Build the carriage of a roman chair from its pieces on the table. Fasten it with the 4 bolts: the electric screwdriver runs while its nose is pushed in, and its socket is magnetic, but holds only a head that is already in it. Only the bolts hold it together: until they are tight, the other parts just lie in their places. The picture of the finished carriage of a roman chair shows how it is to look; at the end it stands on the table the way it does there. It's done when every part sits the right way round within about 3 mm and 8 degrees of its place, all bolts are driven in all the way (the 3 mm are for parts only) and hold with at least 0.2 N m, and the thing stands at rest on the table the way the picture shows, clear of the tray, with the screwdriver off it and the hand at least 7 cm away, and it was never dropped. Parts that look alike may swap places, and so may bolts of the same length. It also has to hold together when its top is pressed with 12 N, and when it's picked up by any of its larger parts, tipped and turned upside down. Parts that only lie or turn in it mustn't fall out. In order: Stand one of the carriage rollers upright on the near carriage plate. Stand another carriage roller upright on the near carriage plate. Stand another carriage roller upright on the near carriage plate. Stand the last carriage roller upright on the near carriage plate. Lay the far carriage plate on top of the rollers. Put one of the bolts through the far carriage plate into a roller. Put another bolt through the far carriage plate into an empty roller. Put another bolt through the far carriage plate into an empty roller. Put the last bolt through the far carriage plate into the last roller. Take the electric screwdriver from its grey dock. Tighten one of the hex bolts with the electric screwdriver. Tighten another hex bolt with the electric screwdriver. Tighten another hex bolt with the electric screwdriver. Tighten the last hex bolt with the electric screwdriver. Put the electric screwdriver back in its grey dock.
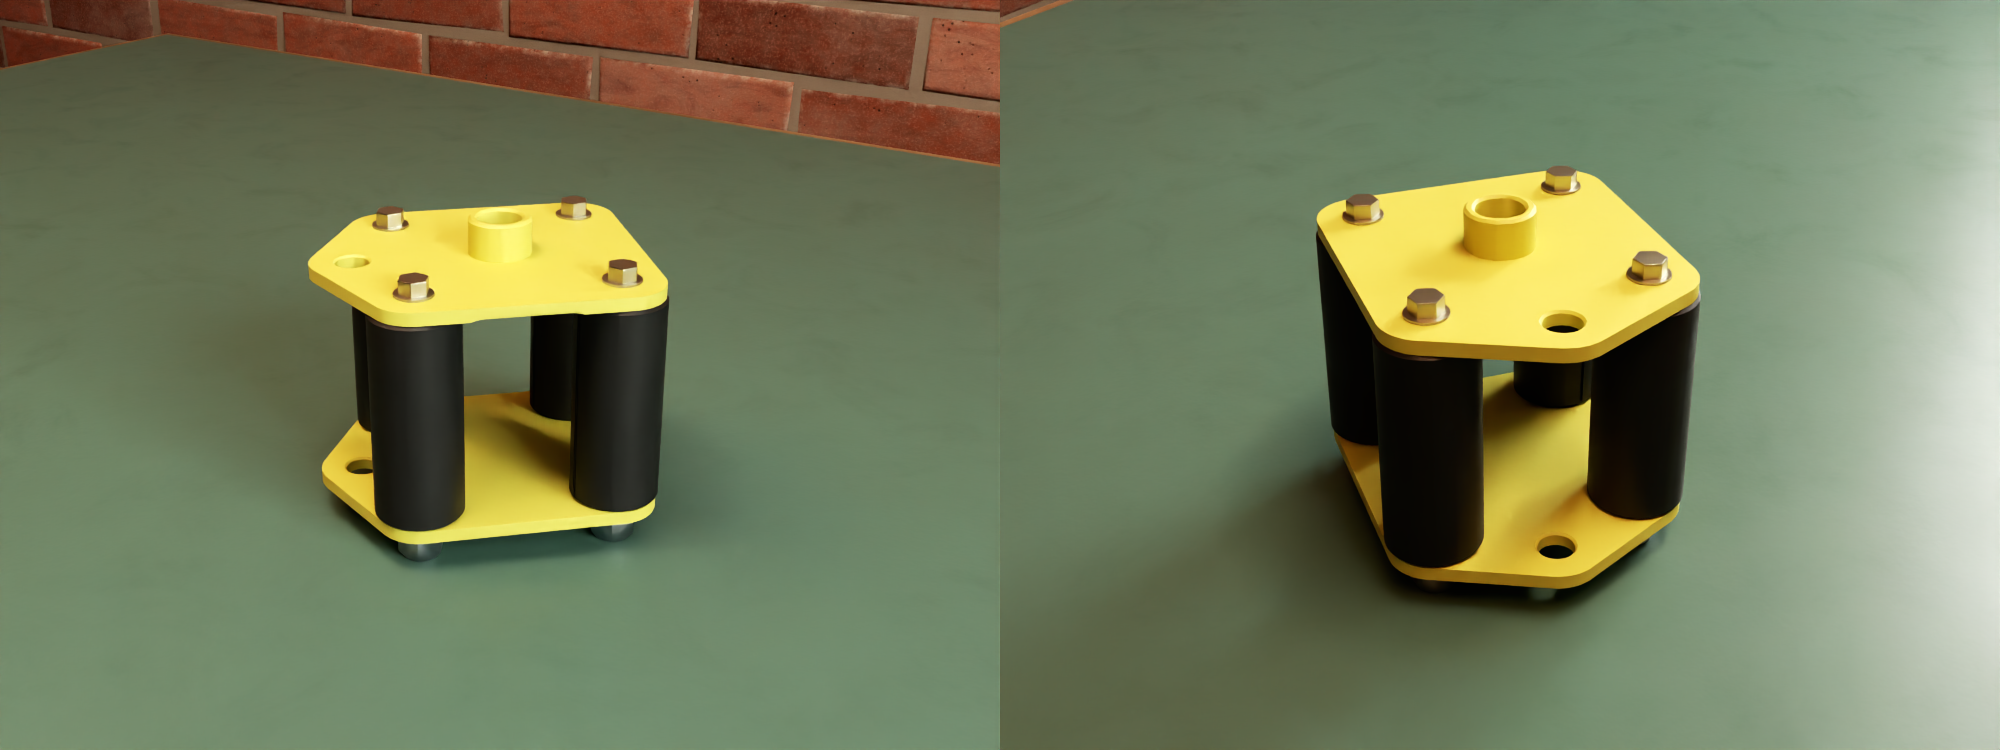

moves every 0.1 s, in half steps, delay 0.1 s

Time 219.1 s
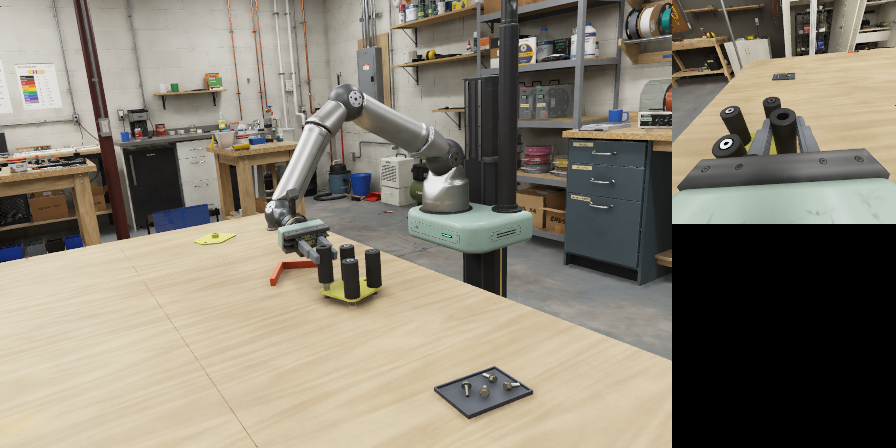C514 R488580506549524416414501450033e506502601

R500516500
R500508500497498497500
R500506500499500494500
R500508500505500497500
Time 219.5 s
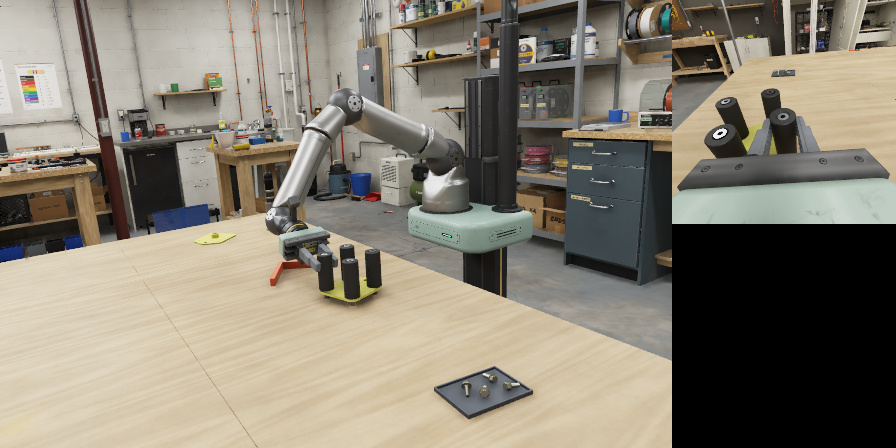C514 R488584506549523416414500449033e505504600

R500504500506500501500
R500502500503500505500
R500502500499500504500
R500502500498500502500
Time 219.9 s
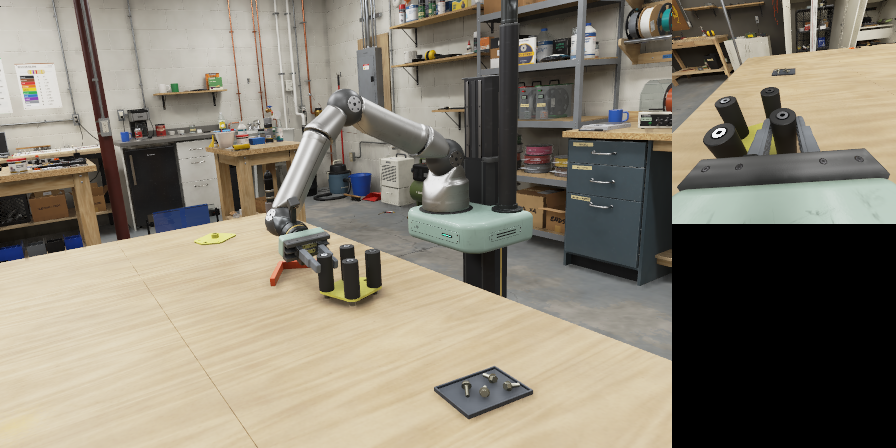C514 R488584506549524416414501450033e505504599

R500502500498500500500
R500504500500500498500
hold
R500504500502500500500
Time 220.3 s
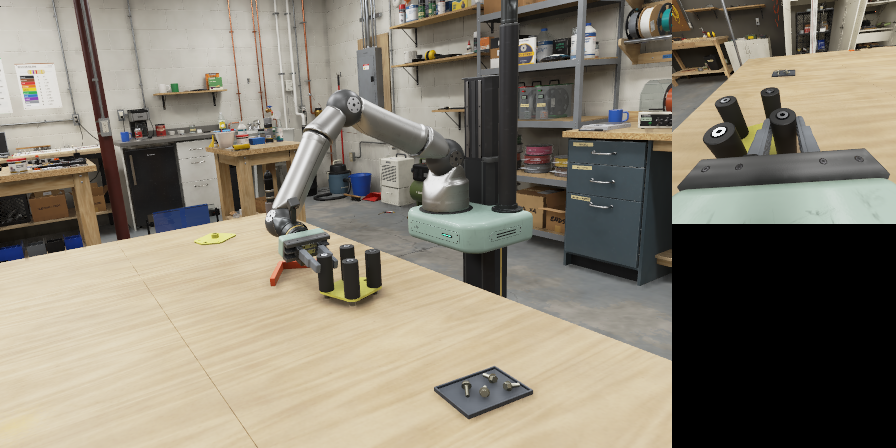C514 R488584506549523416414501450033e505505599

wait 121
R500504500502500500514
hold
hold
hold
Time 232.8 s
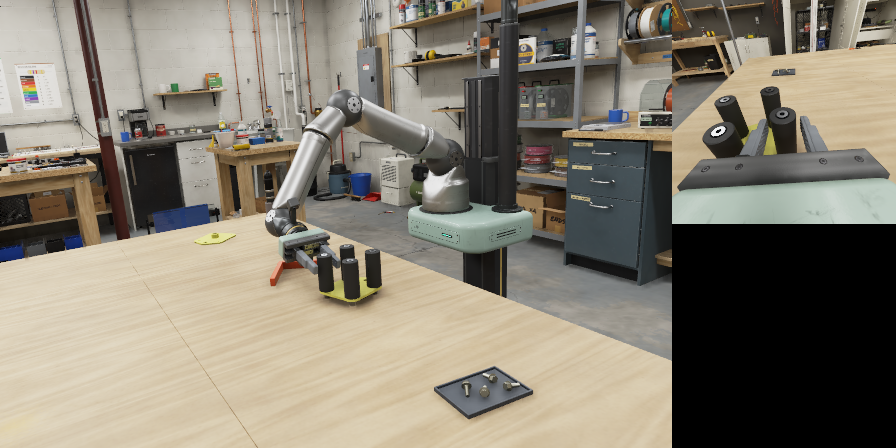C514 R488585506549524416414501450047e505505599

hold
R498496502
R496492507
R490488516500500502500
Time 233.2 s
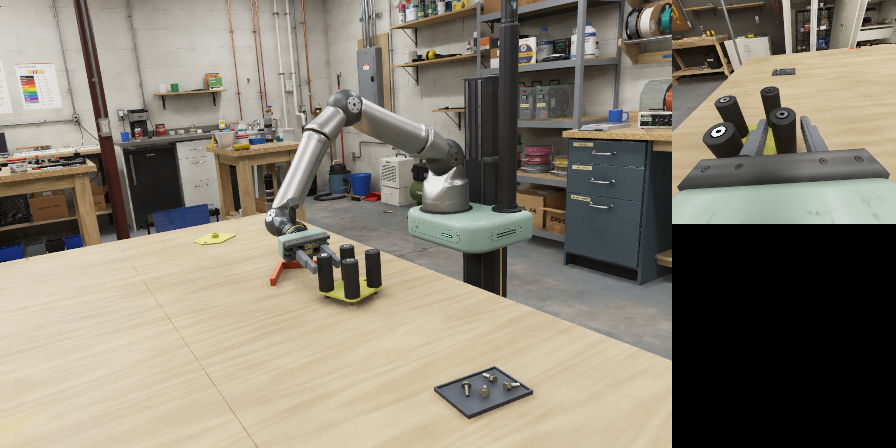C514 R488584506549524416414501449047e505504599

R484484525501500504500
R477480538502498509500
R468478552503498513500
R457482564504498517500
